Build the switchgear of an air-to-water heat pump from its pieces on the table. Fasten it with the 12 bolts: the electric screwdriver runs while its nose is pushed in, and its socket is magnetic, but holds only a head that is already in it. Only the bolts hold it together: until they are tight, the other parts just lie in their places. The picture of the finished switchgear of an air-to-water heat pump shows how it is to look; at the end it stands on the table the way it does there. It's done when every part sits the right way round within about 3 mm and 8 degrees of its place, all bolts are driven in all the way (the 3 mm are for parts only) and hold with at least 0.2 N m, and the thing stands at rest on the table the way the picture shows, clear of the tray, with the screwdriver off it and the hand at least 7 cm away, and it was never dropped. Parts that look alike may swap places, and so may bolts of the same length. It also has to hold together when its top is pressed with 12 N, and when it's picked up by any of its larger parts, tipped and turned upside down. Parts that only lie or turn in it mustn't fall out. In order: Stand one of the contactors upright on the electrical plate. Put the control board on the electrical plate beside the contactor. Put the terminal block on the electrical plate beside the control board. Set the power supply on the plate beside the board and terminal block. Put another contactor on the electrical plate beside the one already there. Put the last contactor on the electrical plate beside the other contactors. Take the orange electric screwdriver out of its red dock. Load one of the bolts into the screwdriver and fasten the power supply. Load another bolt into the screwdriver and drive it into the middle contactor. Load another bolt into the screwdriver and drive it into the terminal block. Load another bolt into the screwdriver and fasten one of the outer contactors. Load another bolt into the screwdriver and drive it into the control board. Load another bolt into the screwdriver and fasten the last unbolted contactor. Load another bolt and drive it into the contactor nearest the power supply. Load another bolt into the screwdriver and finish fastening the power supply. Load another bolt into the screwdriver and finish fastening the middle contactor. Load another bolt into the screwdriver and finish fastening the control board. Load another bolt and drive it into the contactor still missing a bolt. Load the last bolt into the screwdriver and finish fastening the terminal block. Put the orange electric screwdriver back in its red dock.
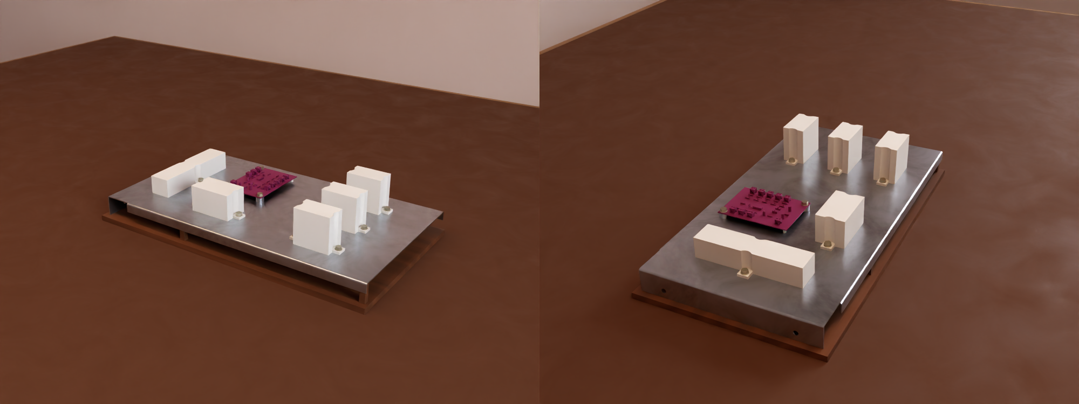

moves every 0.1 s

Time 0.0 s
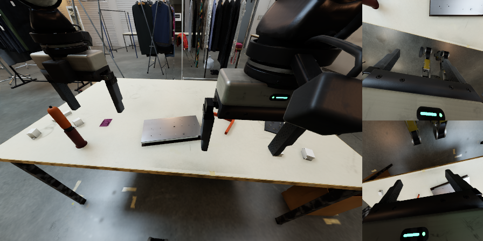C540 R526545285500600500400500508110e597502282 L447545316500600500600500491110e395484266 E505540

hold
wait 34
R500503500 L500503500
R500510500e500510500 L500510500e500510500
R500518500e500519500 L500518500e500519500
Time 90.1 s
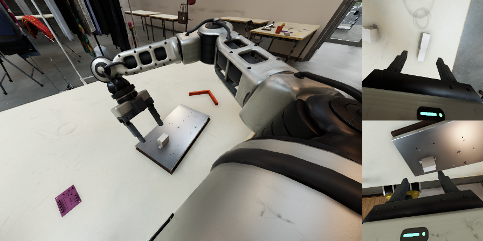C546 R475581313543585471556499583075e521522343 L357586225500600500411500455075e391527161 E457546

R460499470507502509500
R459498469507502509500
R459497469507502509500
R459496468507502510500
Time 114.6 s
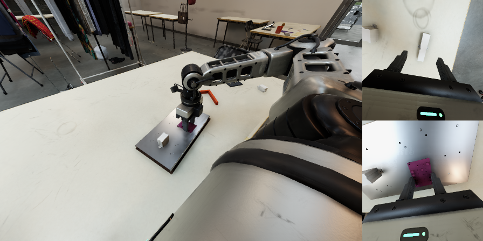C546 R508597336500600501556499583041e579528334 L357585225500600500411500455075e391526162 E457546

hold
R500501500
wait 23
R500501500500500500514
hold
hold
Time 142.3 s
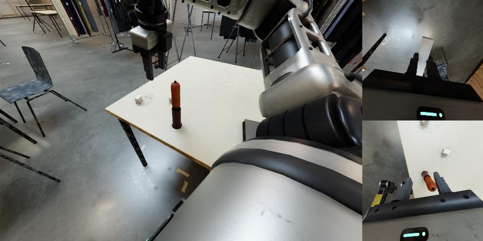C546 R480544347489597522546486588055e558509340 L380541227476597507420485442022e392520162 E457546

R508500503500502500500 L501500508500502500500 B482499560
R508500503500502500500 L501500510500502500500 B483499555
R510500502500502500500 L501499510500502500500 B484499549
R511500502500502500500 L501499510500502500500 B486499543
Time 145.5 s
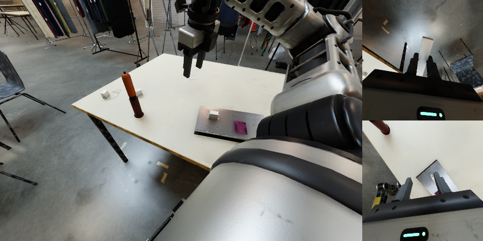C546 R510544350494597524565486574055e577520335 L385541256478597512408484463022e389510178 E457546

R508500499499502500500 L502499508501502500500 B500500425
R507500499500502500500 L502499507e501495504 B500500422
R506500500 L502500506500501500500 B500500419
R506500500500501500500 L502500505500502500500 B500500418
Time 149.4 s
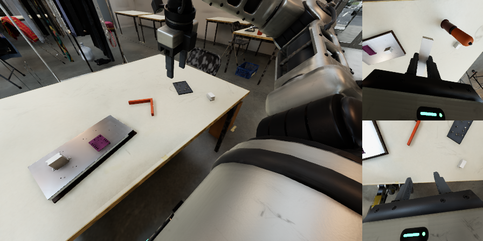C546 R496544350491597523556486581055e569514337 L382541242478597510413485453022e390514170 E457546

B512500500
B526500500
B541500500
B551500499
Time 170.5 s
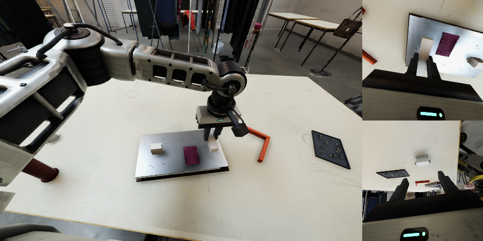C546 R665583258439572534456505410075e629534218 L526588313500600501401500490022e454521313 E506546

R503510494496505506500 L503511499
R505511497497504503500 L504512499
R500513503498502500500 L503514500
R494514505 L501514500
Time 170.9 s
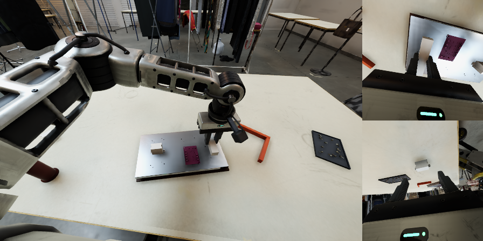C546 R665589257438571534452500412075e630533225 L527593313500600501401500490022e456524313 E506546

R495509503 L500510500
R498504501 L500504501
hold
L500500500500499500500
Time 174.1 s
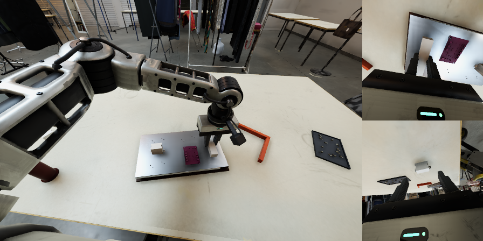C546 R664590258438571534452500412075e630533223 L527596313500600501401500489022e456526313 E506546

L501506501499500499500
L500506500
L499505500
L500504500
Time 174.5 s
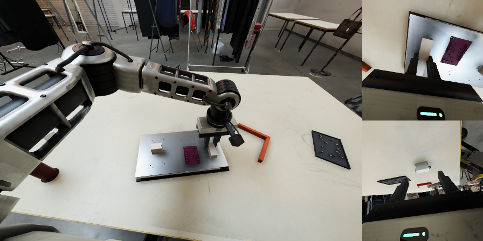C546 R664590258438571534452500412075e630533223 L527598313501600500401501489022e456527313 E506546

L501503500
L501502500
L500502500
L500503500
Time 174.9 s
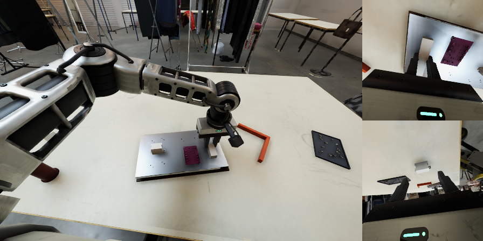C546 R664590258438571534452500412075e630533223 L527599313501600500401501489022e456528314 E506546

hold
hold
L500502500500500500500
L500501500
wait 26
L500501500500500500514
hold
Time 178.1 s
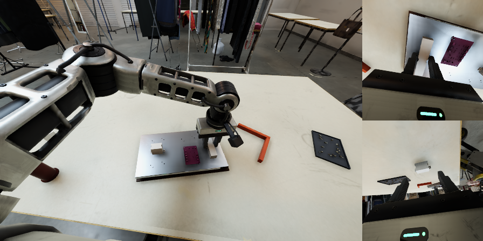C546 R664590258438571534452500412075e630533223 L527599313501600500401501489036e456528314 E506546

hold
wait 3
L500498500
L500496500
L500490500
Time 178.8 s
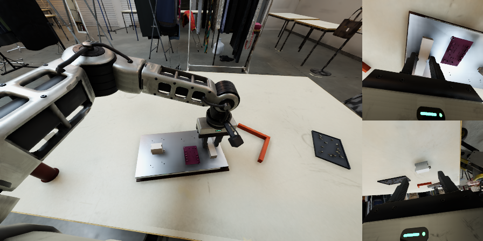C546 R664590258438571534452500412075e630533223 L527598313501600500401501489036e456527314 E506546

L500483500
L499476500
L499472500
L500476500
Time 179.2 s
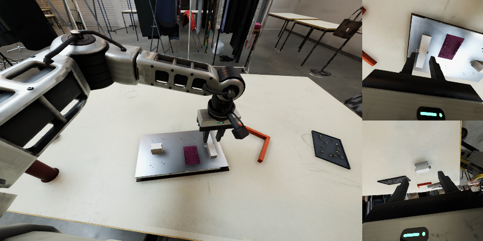C546 R664590258438571534452500412075e630533223 L527588313501600500401501489036e455522313 E506546

L500484500
L500492500
L500496500
hold
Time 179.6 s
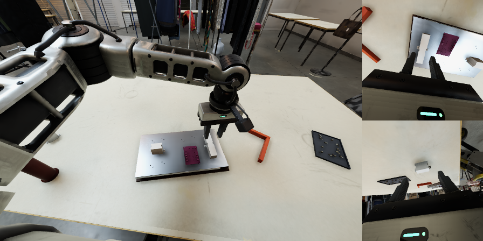C546 R664590258438571534452500412075e630533223 L527584313501600500401501489036e455520313 E506546

hold
hold
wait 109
R499501501500500500488
R498503502
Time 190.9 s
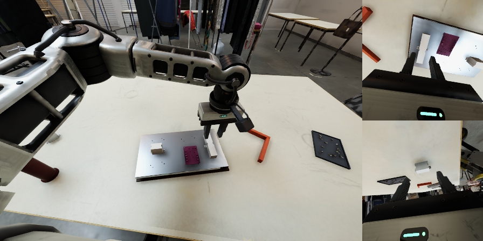C546 R664591258438571534452500412064e630533222 L527584313501600500401501489036e455520313 E506546

R496506503
R492511504
R488515506e499499488
R486515508
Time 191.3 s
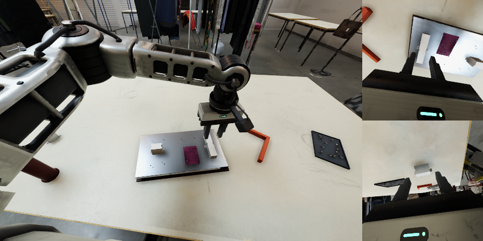C546 R660597261438571534452500412063e630534219 L527584313501600500401501489036e455520313 E506546

R486514508
R488514507 L500501500
R489513507
R491511505
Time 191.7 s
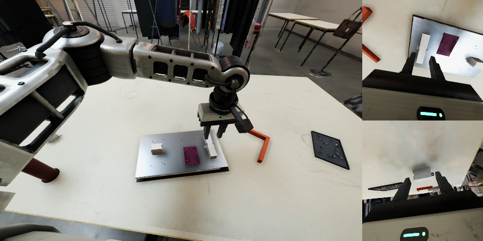C546 R654602264438571534452500412063e629534216 L527584313501600500401501489036e455520313 E506546

R493508503
R496504502
R498502501
hold
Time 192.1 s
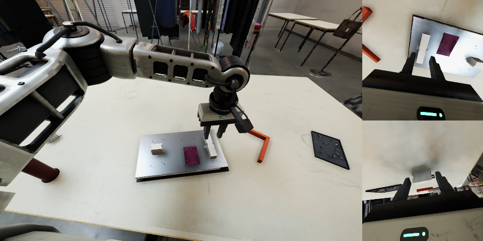C546 R652604264438571534452500412063e629534215 L527584313501600500401501489036e455520313 E506546

hold
R500500500500500500460
R500500500500500500460
R500500500500500500460
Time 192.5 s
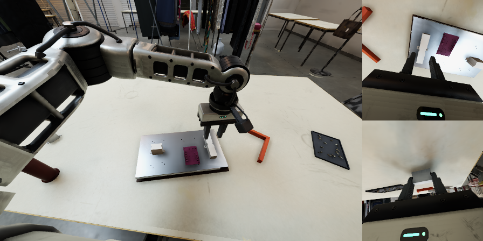C546 R652604264438571534452500412044e629534215 L527584313501600500401501489036e455520313 E506546

R500500500500500500490
R500500500500500500490
R500500500500500500490
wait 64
R500498500 L498500500500500500539
R500493500 L491499501500499500500
R499487500 L480499503500497500500
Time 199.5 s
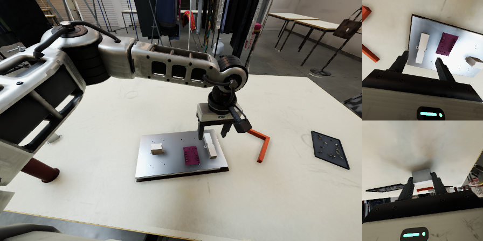C546 R652603264438571534452500412044e629534214 L525584313501600500401501488075e453520313 E506546

R498480501501499500500 L467499503500495500500
R494477504503498499500 L457499504500493500500
R484481511506496496500 L451497504500492501500
R474487518510493493500 L448496504500492501500
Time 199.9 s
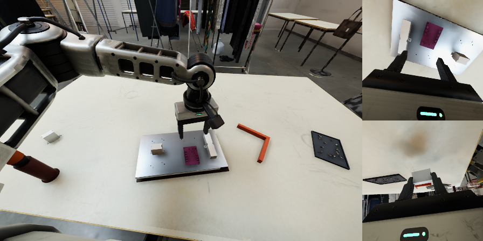C546 R649595267439571535455505411044e627535206 L508584315501600501402501478075e436519313 E506546

R464492523513490491500 L447496504499492500500
R458495527514489489500 L446497505499492500500
R456497528515489488500 L447498505500492501500
R455497528515489488500 L449498504500492501500
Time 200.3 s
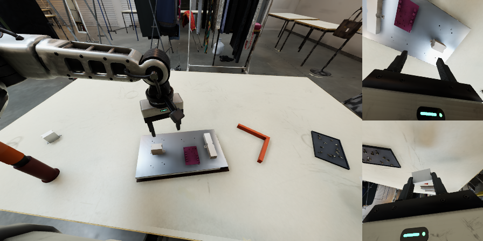C546 R632592278445573540473530409044e624535197 L485582317501600501406501466075e413519306 E506546

R455497528514488488500 L449497504500492501500
R455497528513488488500e499503499 L448496504500492501500e459500471
R456497528513488487500 L448496504499492500500
R458497527513488487500 L448496502499492500500
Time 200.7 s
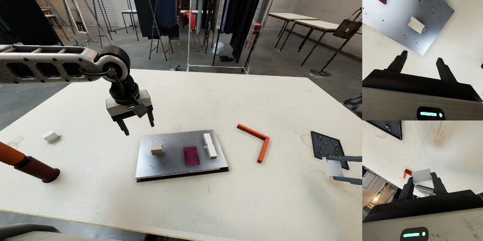C546 R612591290451574546497551414044e623536196 L462581319501600500411501455075e394520293 E506546

R458497527513488487500 L448498502500492501500
R459496529513488486500e508498519 L449499503500492501500
R459496529512488486500 L449498504500492501500e476506464
R457497528511488486500 L449497505500491501500
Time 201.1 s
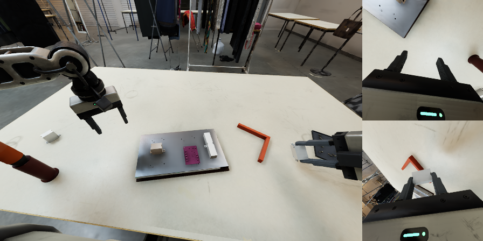C546 R594589303458575552524564427044e626533204 L439579320501600500417501444075e381523277 E506546

R455497524511488485500 L448497505500491501500
R453498520511488484500 L448499505500492500500
R453498515511487484500 L449498504500492500500
R453498511511486483500 L449497505500492501500
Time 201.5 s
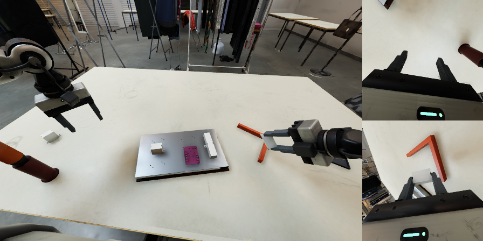C546 R573588312465575557552565445044e630532221 L416578322501600500425501434075e374527263 E506546

R452498508510487482500e500495552 L449496506500492501500
R451497508510487482500 L450497505500492501500
R451497508510487482500e488495568 L449498505500492501500
R451497508510487482500 L448498506500492500500e498506492
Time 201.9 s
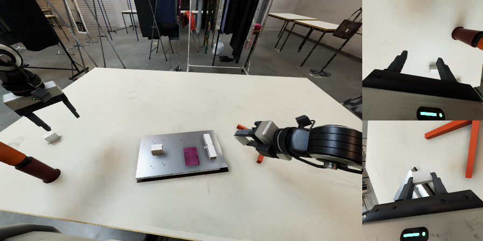C546 R552589315474574561578554468044e628532247 L394578324500600500433500425075e372529256 E506546

R451495508509487481500e468495575 L448496505500492500500
R450496507508487481500 L449497503500492501500e499503497
R450497508508487481500e446491570 L453501503501492501500
R449499508507487480500e438486562 L461508503500494501500
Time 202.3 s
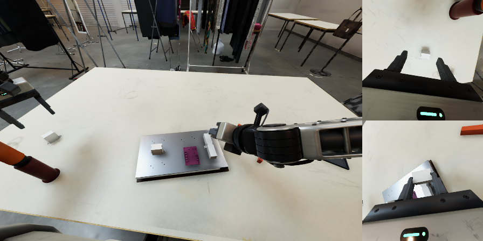C546 R530587319482572567594532490044e610529279 L372577326500600500443500418075e372529254 E506546

R450497507506487480500e433482552 L474515503500496501500e501502503
R455499505505488482500 L486520502
R464502504504490486500 L496517501
R475511503502493490500e462500515 L500514500
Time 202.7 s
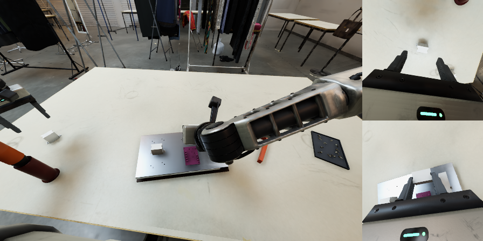C546 R511586321490571570599505509044e584524296 L364584327499600500446499416075e372530255 E506546

R486517502501496495500
R495519501
R500516500500500500500 L500500500
R500510500 L500500500
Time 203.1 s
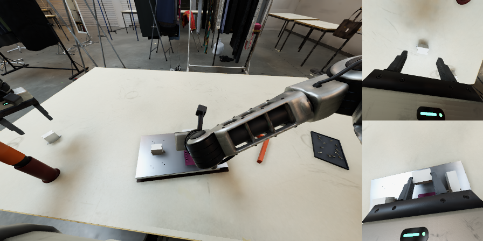C546 R507594322491571570599500512044e577528299 L364586327499600500446499416075e372530255 E506546

R500505500
hold
hold
hold
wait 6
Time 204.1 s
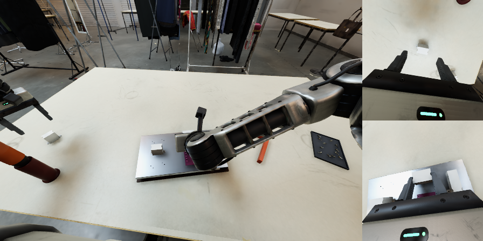C546 R507595322491571570599500512044e577529299 L364586327499600500446499416075e372530255 E506546

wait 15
R500501500
R500502500
R500503500
R500505500
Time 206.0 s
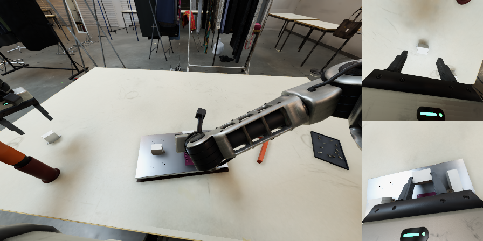C546 R507596322491571570599500512044e577529299 L364586327499600500446499416075e372530255 E506546

R500506500
R500505500
R500503500
R499503500
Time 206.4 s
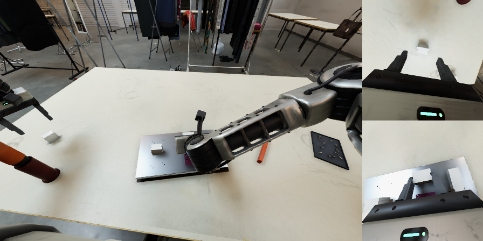C546 R507598322491571570599501512044e577531299 L364586327499600500446499416075e372530255 E506546

R499503500
hold
R500502500
hold
hold
R500501500
R500500500
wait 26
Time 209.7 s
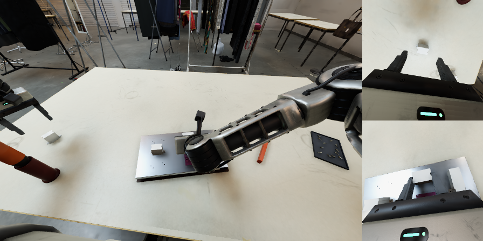C546 R507598322491571570599500512044e577531299 L364586327499600500446499416075e372530255 E506546

R500500500500501500515
R500500500500501500514
hold
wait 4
R500498500
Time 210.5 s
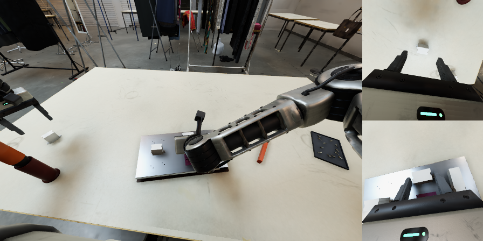C546 R507598322492571570599500511058e576532299 L364586327499600500446499416075e372530255 E506546

R501494500
R501487499e501488499
R501481497 Le500502500
R501477494
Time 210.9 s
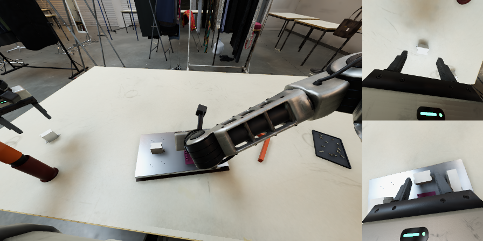C546 R508592321492571570599500511058e577526299 L364585327499600500446499416075e372530255 E506546

R501474493
R501482494
R500488497
hold
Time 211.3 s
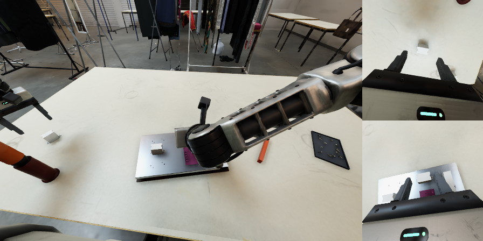C546 R508584319492571570599500511058e578522298 L364586327499600500446499416075e372530255 E506546

R500499500
hold
hold
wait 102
L500502500500499500481
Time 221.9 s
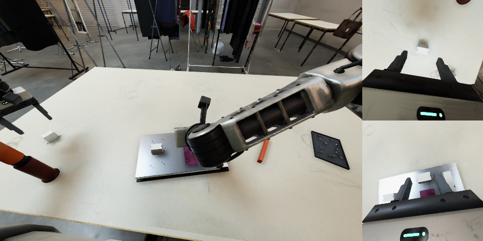C546 R508584319492571570599500511058e578522298 L364585327499600500446500416074e372530255 E506546

L500506500
L499512501
L498518502500499499500
L498521501
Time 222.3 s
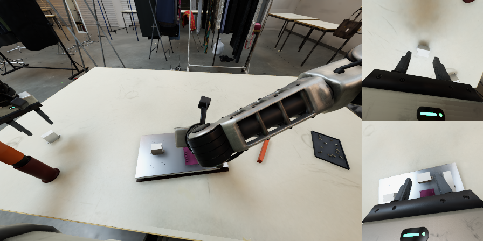C546 R508584319492571570599500511058e578521298 L364592327500600500447500415056e372530256 E506546

L498522501500499500500
L499521500500499500500
L500519500
L500517500
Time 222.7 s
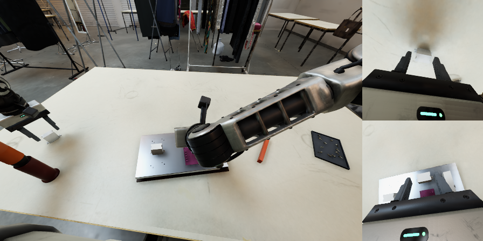C546 R508584319492571570599500511058e578522298 L364601328500600500448500415056e373531258 E506546

L500514499
L500510499
L500505499
L500502500
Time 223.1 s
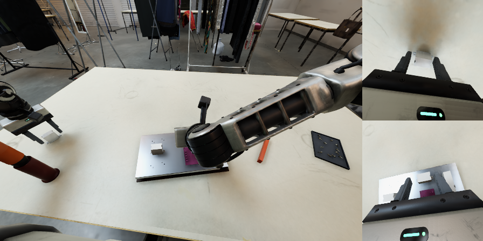C546 R508584319492571570599500511058e578522298 L364604327500600500448500415056e373531258 E506546

hold
hold
L500500500500500500460
L500500500500500500460
L500500500500500500460
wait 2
L500500500500500500460
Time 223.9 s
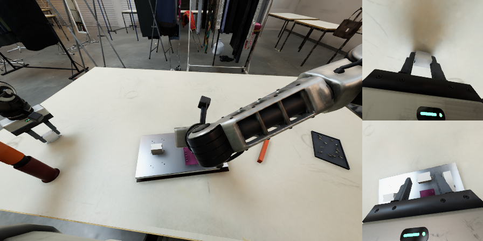C546 R508584319492571570599500511058e578522298 L363604327500600500448500415037e373531258 E506546

L501500500500500500490
L500500500500500500490
L500500500500500500490
hold
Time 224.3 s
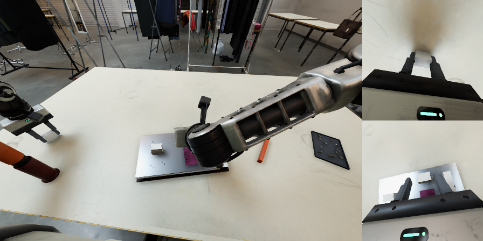C546 R508584319492571570599500511058e578522298 L364604327500600500448500415037e373531258 E506546

hold
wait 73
R503500500500499500540 L500498500
R511500500498500499540 L500493500
R523500500496500499540 L501485500
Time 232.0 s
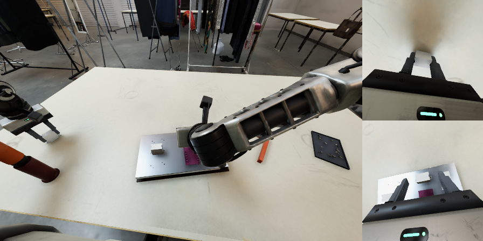C546 R510584319492571570599500511092e581521297 L364603327500600500448500415037e373531258 E506546

R535500499495500500518 L504478500
R545500499493500499500e549491473 L511476499500502500500
R550499499492500499500 L522480498500505500500
R551499499491500499500 L534486497500508500500
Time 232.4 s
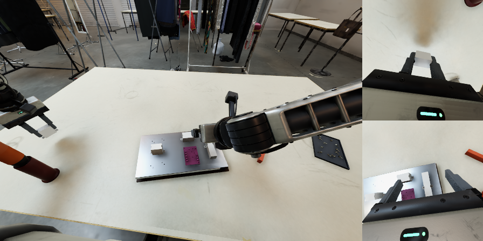C546 R528584319493578562599500511110e601518286 L369594327500600500445500416037e372531255 E506546

R552500498491500499500e546495454 L544492496499511500500
R552501498492500499500 L549495496499512500500
R551502498492500499500 L551496496500512500500
R551502499491500499500 L552496496500512499500
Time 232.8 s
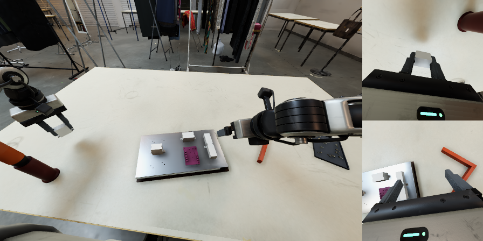C546 R551585318494585552599500512110e619518264 L389591325499600500432499427037e372530255 E506546

R552500499491500499500e522503455 L552495498500512499500
R552499499492500498500 L551495499500512500500
R552500499492500498500 L551496499500512500500
R552501498491500498500 L552497499500512499500e509494525
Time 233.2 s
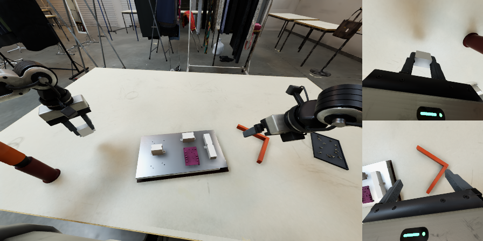C546 R574585317495591540599500512110e627522246 L412590324499600500419499441037e374530263 E506546

R552500499491500499500 L552497498500512499500
R552501499492500499500 L552496498500511500500e514491531
R551502499492500498500e502510485 L552496497500511500500
R551502499492500498500 L552495496500512500500e521491533
